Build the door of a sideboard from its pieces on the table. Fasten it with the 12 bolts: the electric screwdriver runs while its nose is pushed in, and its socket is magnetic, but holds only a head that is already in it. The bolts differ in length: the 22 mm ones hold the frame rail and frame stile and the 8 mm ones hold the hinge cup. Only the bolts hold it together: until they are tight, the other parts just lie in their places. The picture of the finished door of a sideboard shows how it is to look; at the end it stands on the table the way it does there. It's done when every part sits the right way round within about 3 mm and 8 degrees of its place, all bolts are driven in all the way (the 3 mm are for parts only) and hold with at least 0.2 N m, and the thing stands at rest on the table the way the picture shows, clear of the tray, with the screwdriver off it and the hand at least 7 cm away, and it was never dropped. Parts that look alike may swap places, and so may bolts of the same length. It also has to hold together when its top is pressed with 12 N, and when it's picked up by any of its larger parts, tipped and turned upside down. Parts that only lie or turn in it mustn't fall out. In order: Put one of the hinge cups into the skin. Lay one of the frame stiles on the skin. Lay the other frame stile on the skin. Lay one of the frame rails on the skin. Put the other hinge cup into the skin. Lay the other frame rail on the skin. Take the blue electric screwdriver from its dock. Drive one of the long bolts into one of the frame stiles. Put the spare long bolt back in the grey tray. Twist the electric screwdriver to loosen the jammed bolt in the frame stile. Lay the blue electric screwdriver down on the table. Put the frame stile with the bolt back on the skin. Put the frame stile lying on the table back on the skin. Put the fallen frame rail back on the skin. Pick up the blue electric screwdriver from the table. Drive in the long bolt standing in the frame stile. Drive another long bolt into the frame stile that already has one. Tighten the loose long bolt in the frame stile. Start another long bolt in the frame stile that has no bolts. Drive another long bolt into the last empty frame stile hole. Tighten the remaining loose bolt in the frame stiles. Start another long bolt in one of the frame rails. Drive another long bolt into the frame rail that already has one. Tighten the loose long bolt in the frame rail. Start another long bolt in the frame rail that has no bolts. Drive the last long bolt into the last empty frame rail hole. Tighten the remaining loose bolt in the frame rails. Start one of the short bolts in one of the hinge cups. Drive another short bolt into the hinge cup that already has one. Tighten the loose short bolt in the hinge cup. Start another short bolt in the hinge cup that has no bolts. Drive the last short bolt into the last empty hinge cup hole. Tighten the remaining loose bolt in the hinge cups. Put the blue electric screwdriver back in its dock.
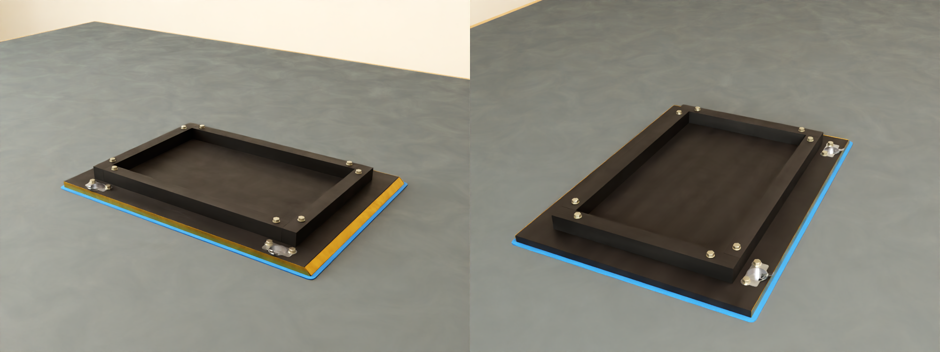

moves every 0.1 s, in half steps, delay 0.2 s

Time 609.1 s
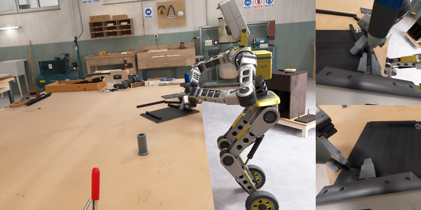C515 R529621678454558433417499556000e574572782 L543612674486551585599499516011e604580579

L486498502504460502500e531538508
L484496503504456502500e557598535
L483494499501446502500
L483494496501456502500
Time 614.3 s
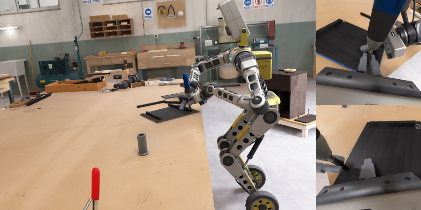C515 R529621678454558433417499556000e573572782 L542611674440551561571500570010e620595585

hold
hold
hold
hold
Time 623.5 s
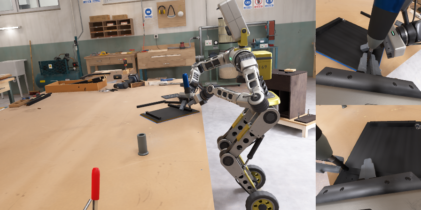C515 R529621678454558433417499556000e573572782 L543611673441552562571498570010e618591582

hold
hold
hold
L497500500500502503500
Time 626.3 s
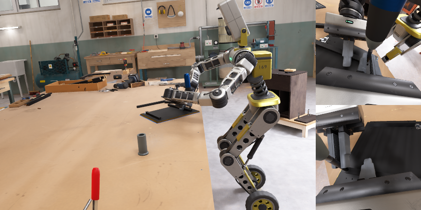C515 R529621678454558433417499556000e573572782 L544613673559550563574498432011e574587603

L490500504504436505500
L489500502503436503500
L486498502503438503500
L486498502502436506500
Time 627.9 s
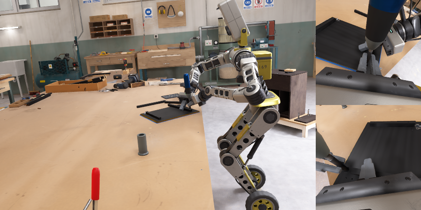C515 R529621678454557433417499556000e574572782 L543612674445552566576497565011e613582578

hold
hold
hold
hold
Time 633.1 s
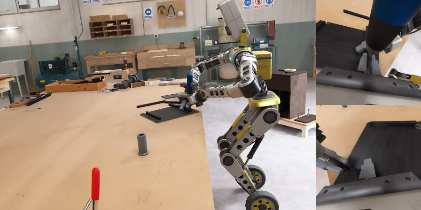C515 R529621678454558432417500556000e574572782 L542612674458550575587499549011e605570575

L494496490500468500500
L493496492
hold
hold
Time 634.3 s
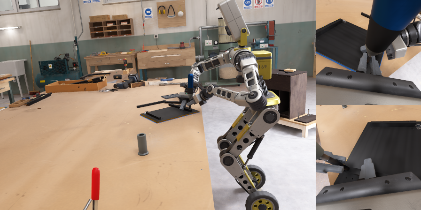C515 R530621678454557432417500556000e574572782 L542612674439551561570499571011e615587581

hold
L500500494500500500500
L500502500
L498502501500502500500
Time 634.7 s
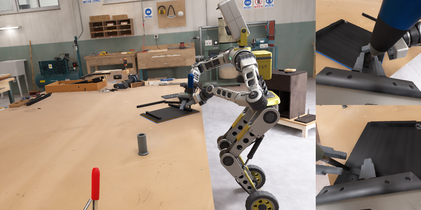C515 R529621678454558432417500556000e574572782 L541611673438550560570500572025e616587580

L498504501499516498500
L500506503499532498500
L500506503500540500500
L500506500502538499500
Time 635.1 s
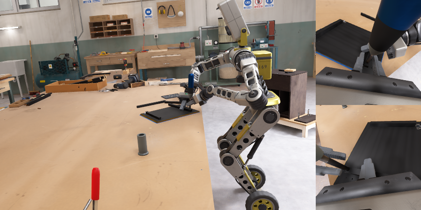C515 R529621678454558433417499556000e574572782 L542612673441551563573500568025e614584579

L496506495500534500500
L496506495500532500500
L499506498500532500500
L501504502502536499500
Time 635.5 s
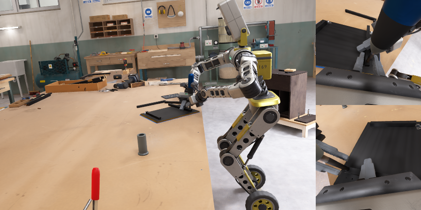C515 R529621678454558432417500556000e574572782 L542613673460551576589500546025e605569574

L501502502502548499500
L501500502500562500500
L503500503500570500500
L504500502502572499500
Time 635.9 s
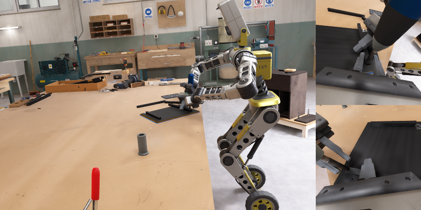C515 R529621678454558433417499556000e574572782 L543613673479551583597500525025e602572576

L504502499502570499500
L506504498500570500500
L504504499497570500500
L502504499497564500500
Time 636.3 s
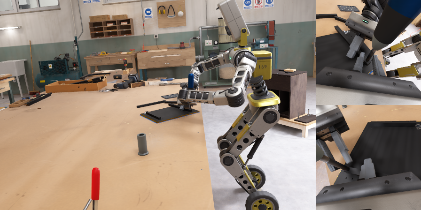C515 R530621678454558433417499556000e574572782 L543613673526550583595500469025e588584588

L500502497499540498500
L500502497499514498475
hold
hold
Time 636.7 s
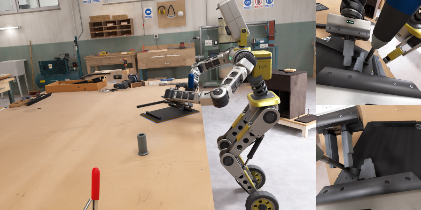C515 R529621678454558432417500556000e574572782 L544613673557550565575501434025e574586601

hold
L500504497497496497500
L500504497497474497500
L500504497497452497500
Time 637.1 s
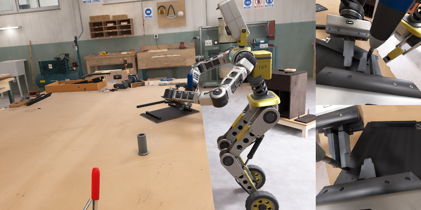C515 R529621678454558432417500556000e574572782 L544612673558550564574502433011e574586602

L499502498497442497500
L497502500498442494500
L497500500498442494500
L496500501498440494500
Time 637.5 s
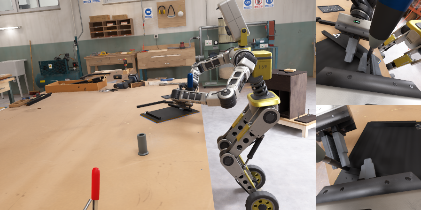C515 R529621678454558433417499556000e574572782 L544613673536550579590503457011e584585591

L494500502499440496500
L494500502500442494500
L493500501500442494500
L493500501500446494500
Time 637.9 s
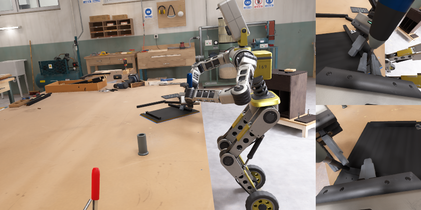C515 R529621678454558433417499556000e574572782 L543612674505550586600502494011e598578580

L494500500500454494500
L494498500502464496500
L496498501502470493500e514512501
L495498504503470495500
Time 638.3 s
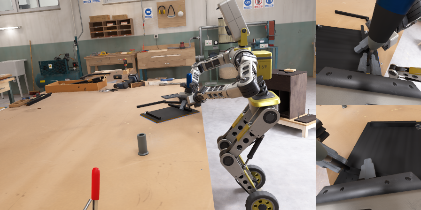C515 R529621678454558433417499556000e574572782 L543612674467551580593502538011e604568574

L495498504503464495500e544580520
L494498502505456496500e564618540
L493498501505462496500
L494498500505480496500
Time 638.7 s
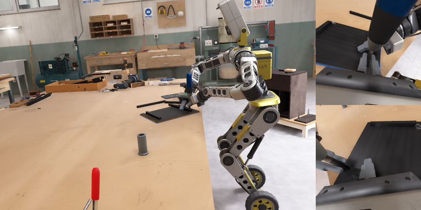C515 R529621678454558433417499556000e574572782 L542612674452551571584502555011e609576576

L494500500505494496500
hold
L494500500
hold
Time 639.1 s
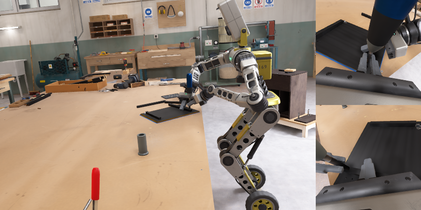C515 R529621678454558433417500556000e574572782 L542612674438550560570502571010e617590582

hold
hold
hold
hold
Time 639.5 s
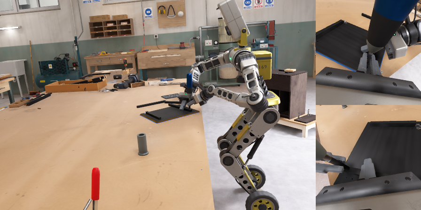C515 R529621678454558433417499556000e574572782 L542612674438550560570502571010e617590582

hold
hold
L497502497503500495515
L497504497503500495514
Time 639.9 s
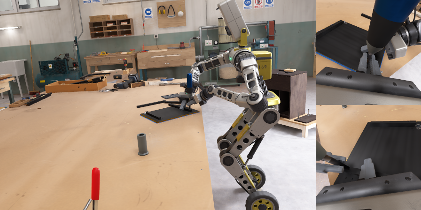C515 R529621678454558433417500556000e574572782 L542612674437550560570502572010e617590582

hold
hold
L498504501500504497500
L500504503499520498500
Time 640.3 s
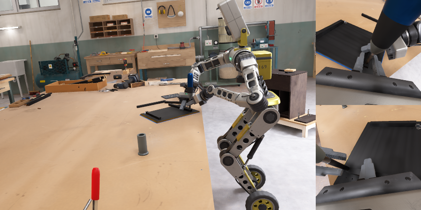C515 R529621678454558433417499556000e574572782 L542611674438550560570500572024e617589582

L500506503499536498500
L500506500500544500500
L496506495502540499500
L493504492500532500500
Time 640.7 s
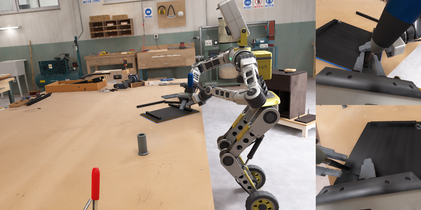C515 R529621678454558433417499556000e574572782 L542612674447551568579500561024e611581578

L496504495500530500500
L497504497500532500500
L500504500502542499500
L501502502500558500500
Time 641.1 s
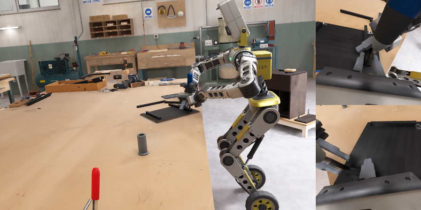C515 R529621678454558433417499556000e574572782 L542613673466551579592500539024e604570575

L503500503500568500500
L501500502502570499500
L503502500502570499500
L503502500500570500500
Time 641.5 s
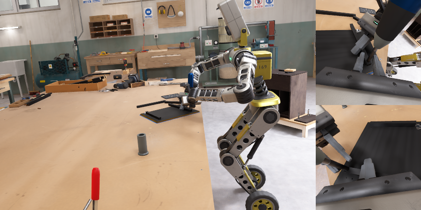C515 R529621678454558433417499556000e574572782 L542613673499551586600500501024e598579580

L503502500498570501500
L503504497497570500500
L502502496499552498500
L499502498499524498476
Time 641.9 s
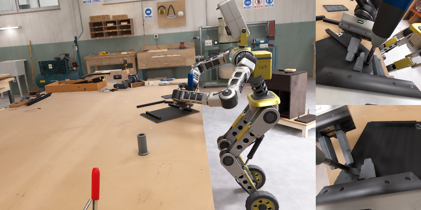C515 R529621678454558433417499556000e574572782 L543612673541550576588501452024e582586594

hold
L497504500
hold
hold
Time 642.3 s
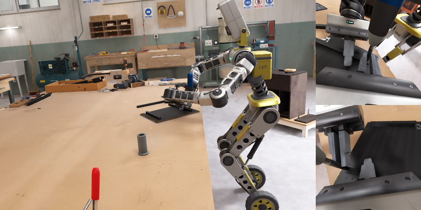C515 R529621678454558433417499556000e574572782 L543612673558550564574500432011e574586602

L497504503500484500500
L497502503502460499500
L495502504502444499500
L495502507502440499500
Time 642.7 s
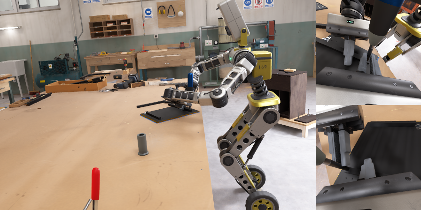C515 R529621678454558433417499556000e574572782 L543612673558551564574500433011e575586601

L494500508502438499500
L492500507502436499500
L490498506502438499500
L488500505502440499500
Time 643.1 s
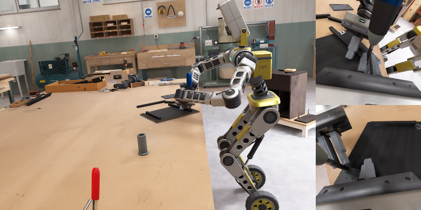C515 R529621678454558433417499556000e574572782 L543612673525551582596500471010e589584588

L487500503500438500500
L484500503500436500500
L484498500502444499500
L484498500502456499500
